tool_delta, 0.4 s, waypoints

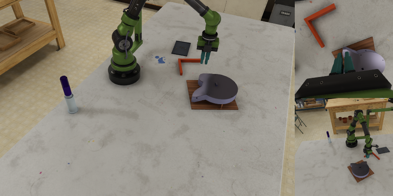R 291 688 965, 1 100 -1, 98 -1 -19, 10. Camera 811, 1 70 71, 100 -1 0

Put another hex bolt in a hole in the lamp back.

R635417497501501527500
